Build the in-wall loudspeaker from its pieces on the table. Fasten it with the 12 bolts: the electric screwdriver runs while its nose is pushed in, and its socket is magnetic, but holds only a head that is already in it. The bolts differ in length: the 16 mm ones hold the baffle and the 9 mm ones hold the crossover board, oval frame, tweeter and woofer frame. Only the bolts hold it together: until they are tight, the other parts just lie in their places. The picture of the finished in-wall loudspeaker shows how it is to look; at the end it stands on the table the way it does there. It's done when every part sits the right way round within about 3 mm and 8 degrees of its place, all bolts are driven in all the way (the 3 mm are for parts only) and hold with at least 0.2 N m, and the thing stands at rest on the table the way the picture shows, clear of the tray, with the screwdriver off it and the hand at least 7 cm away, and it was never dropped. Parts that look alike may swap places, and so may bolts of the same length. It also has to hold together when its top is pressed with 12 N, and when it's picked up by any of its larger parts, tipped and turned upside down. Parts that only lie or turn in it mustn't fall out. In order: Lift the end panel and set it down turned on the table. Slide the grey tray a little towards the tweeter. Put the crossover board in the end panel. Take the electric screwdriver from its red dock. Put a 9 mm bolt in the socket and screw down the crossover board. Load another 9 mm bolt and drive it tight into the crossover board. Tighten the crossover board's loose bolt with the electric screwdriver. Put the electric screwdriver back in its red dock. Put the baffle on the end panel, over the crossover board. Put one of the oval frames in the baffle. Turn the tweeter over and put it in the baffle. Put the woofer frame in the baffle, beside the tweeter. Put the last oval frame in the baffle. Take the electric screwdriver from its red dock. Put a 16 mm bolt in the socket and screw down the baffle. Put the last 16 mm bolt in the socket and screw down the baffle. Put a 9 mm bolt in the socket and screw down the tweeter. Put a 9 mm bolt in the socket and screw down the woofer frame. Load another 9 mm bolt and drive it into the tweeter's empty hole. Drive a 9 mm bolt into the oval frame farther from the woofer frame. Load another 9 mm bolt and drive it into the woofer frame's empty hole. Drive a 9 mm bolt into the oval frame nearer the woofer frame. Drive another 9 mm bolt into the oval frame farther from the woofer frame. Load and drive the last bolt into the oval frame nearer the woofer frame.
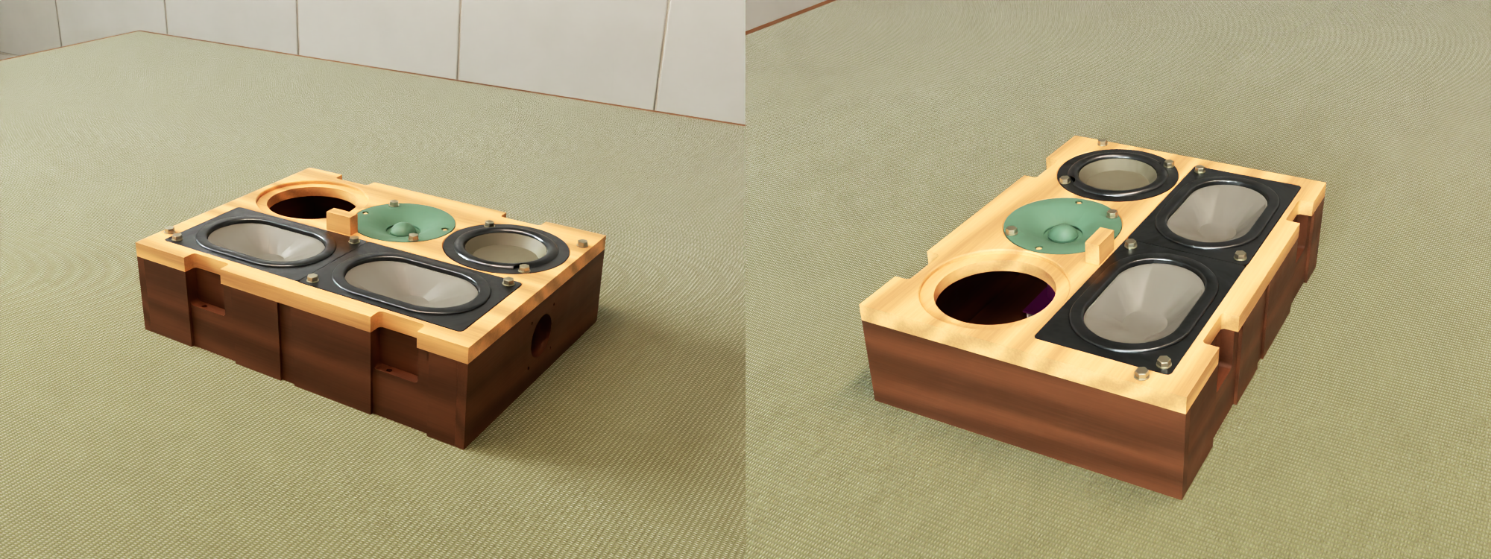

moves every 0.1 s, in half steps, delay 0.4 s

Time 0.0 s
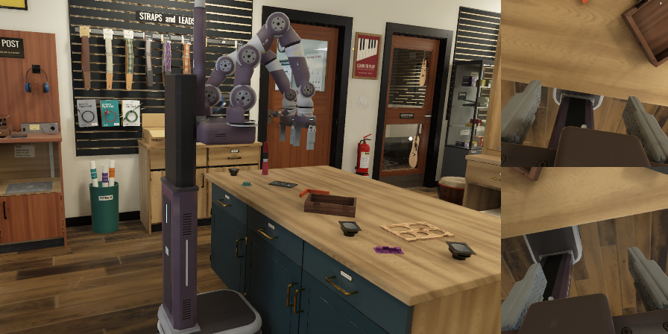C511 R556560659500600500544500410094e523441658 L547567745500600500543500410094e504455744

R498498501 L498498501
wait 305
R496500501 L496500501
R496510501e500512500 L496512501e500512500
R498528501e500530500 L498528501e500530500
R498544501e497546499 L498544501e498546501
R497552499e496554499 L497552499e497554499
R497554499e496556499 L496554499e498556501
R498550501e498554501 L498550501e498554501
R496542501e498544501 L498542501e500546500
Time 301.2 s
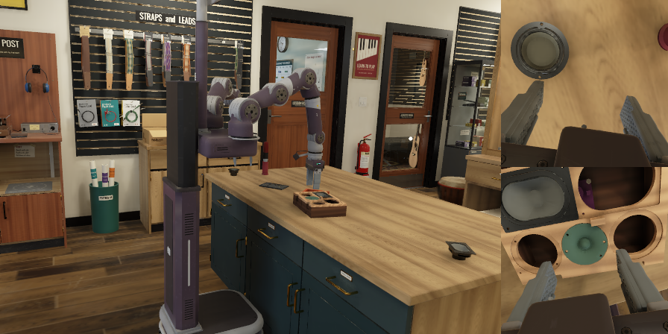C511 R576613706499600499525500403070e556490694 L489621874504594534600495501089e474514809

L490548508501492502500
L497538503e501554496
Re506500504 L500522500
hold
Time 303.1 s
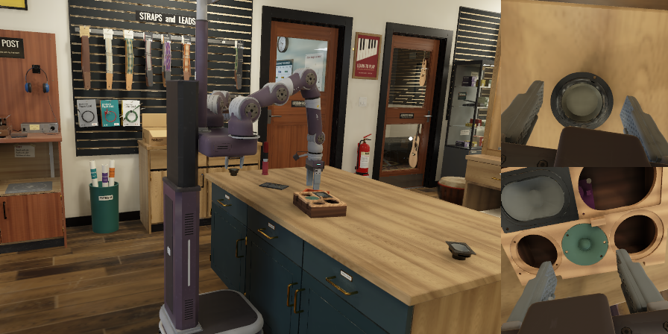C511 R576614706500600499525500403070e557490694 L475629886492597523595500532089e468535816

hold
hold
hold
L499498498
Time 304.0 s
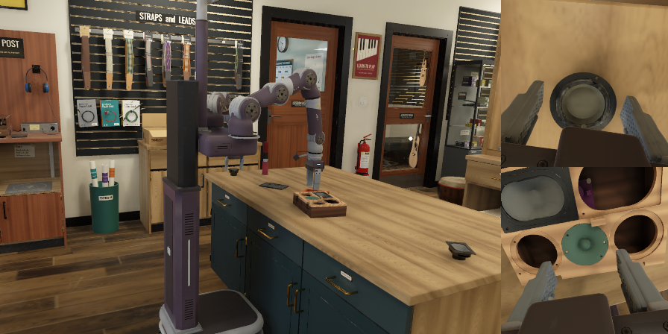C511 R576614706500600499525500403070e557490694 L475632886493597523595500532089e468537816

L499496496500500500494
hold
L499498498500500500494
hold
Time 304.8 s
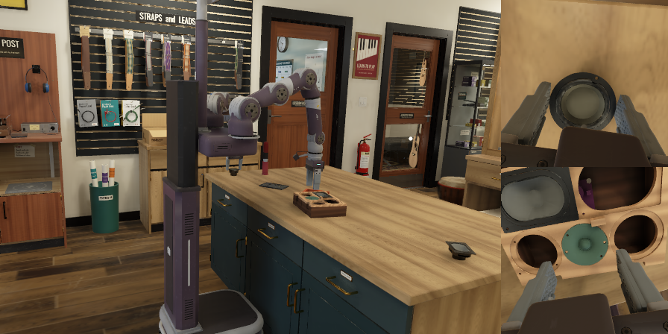C511 R576614706500600499525500403070e557490694 L475632886493597523595500532074e468538816

hold
hold
hold
hold
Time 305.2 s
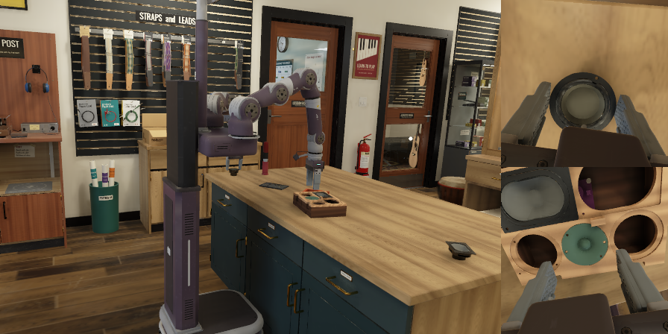C511 R576614706500600499525500403070e557490694 L475632886493597523595500532074e468538816

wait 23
R495498504500496500525 L501492496
R487500517502488499500 L501474496
R476500534501480497500 L507458489500502500500
R464500550501470497500 L521450469500506500500
R458500563504464494500 L538452449500510500500
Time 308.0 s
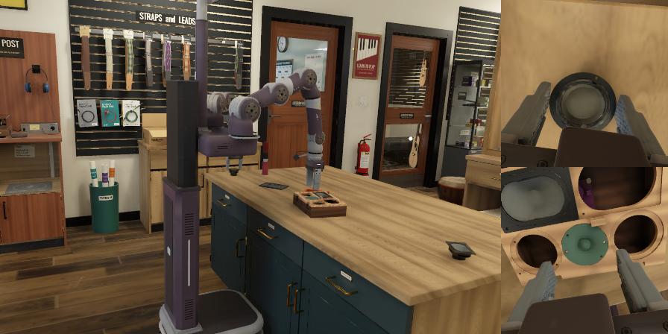C511 R576614706500600499525500403070e557490694 L475632886492597523595500532074e468538816

R455500572512460485500 L553454431498512501500
R459500573521462476500 L560458422498514501500
R464500567529468469500 L565460419498516501500
R468498560535476465500 L565460419498518501500
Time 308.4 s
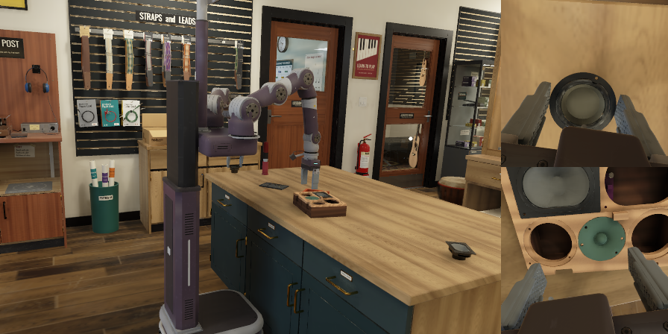C511 R571614713501600500538499407094e554490700 L477626884493597524595499531074e469528815

R471496558539478466500 L565460419498520501500
R472494560541478465500 L565460419498520501500
R471494558543478464500 L565460419498520501500
R469492559543478464500 L565460419500522500500
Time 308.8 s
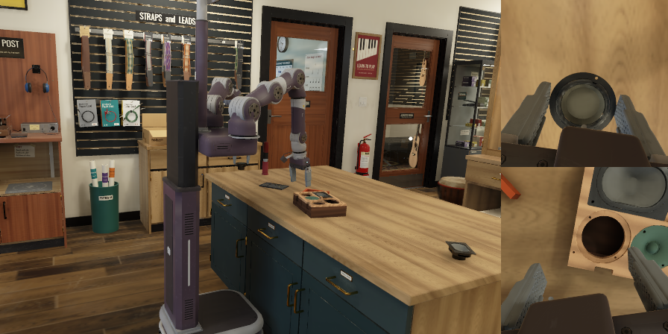C511 R563614728515598514561502421094e545490709 L489617869495597524598500521074e476512808

R469492559543478466500 L566462420499522498500
R469490559543480466500 L568462420497522499500
R467490558544480468500 L567462418498522501500
R466490556544480468500 L565462417498524501500
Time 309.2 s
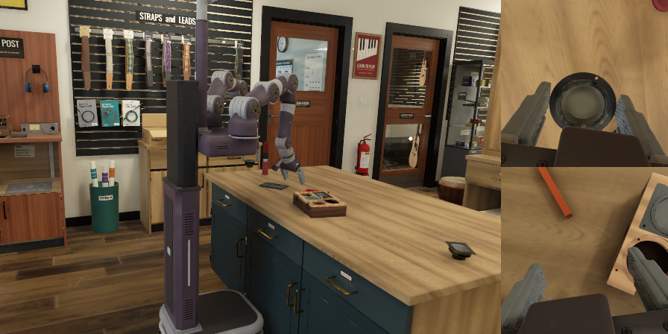C511 R558614741533584543574505433094e539496717 L503610853498597525600500507074e483501798

R465488552545482470500 L565462417498526501500
R466488548543484472500 L567460418500526500500
R471488539538488476500 L565462419500526500500
R477490531531490481500 L565462419498526501500
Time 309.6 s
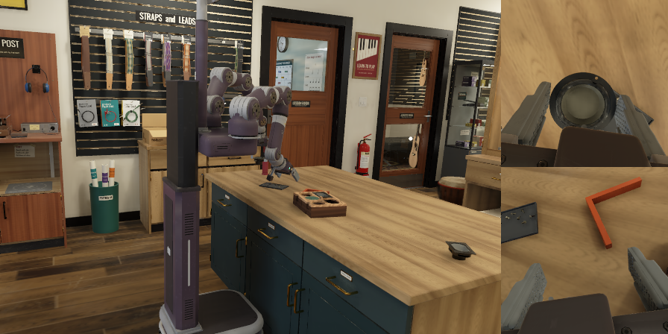C511 R552612752541562567583504444094e534511725 L515603839502597525600500493074e488492787

R482492521523492486500 L563460419497526499500
R487494513516494492500 L564460421497526499500
L562460422500524500500
R499498498504500499500 L558464427500522500500
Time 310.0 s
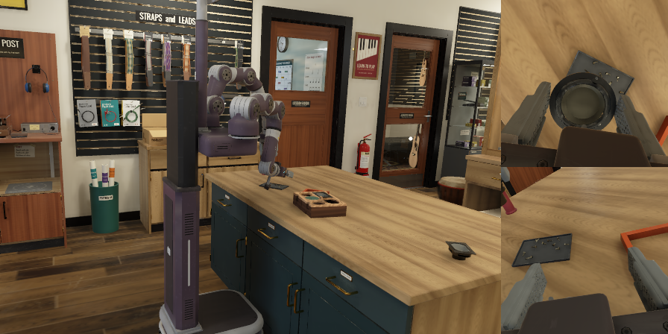C511 R545611764541531586590501456094e527528729 L528596822506597524597500475074e493485776

L552468436500520500500
R499498498 L542474450499516498500
L529480462499512498500
L519486475500508500500
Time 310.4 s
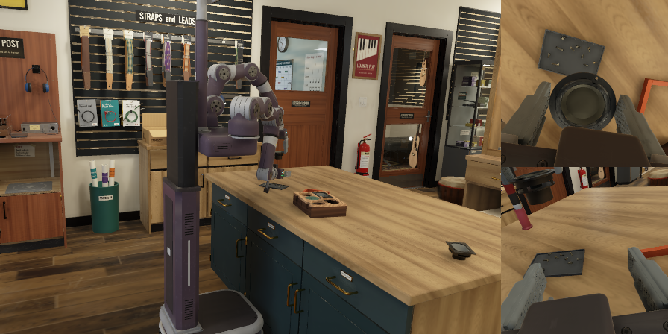C511 R542610768539514591592500461094e525535729 L543587804510597522590500456074e496480767

L510492486
hold
hold
hold
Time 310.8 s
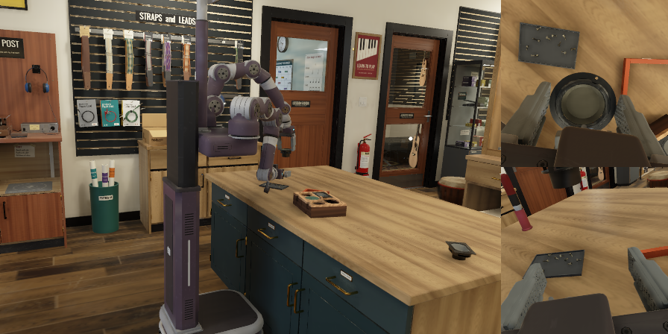C511 R542610768539514591592500460094e525535729 L552582793513597521584500446074e498478761

hold
hold
hold
hold
hold
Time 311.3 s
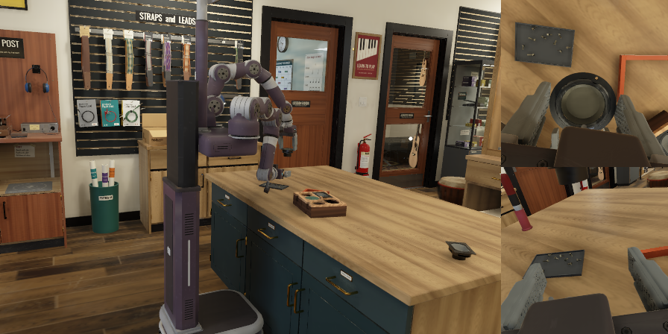C511 R542610768539514591592500460094e525535729 L553582792513597521584500445074e499478761

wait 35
R501498496498500501500 L499496496500502500500
R508500480492504503500 L501498489498508501500
R517502463486508507500 L502502482499516503500
R529504442479512512500 L504506475499526504500
R538506426471516514500 L506508468500532506500
R546508412464522519500 L510510461498540507500
R550508400461526522500 L511512458498544507500
R552506393460528526500 L509514459498546507500
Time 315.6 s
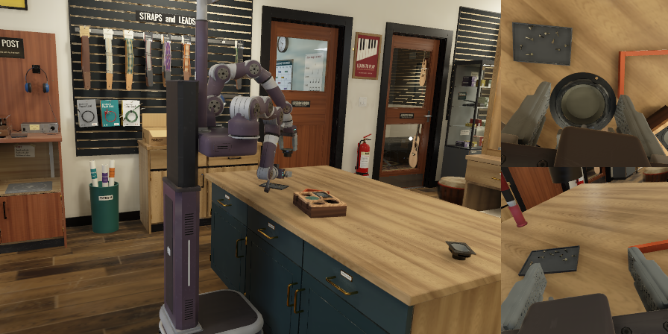C511 R543610766541518590591500459094e527533728 L553582791513597519581500442074e499478760

R552506391461530528500 L509512457498546507500
R549506390462532532500 L510512456498548507500
R547506391465532533500 L510512456498548505500
R548504393467532534500 L509512459498546505500
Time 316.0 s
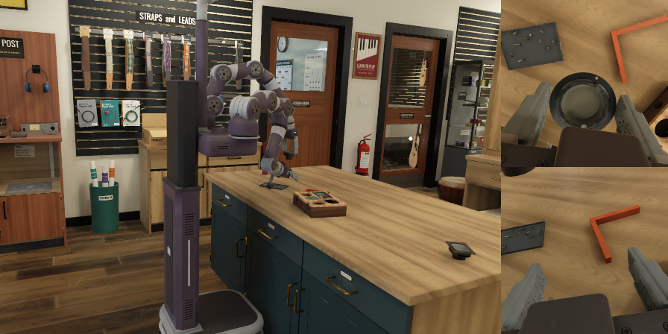C511 R553612747549545575584500446094e537521723 L555585783513598515561504421074e502479759

R548504393468534536500 L509514459498546505500
R546502393469536538500 L509514459498548505500
R542502395471536539500 L509514459497548503500
R539500398476534540500 L510512461497546503500
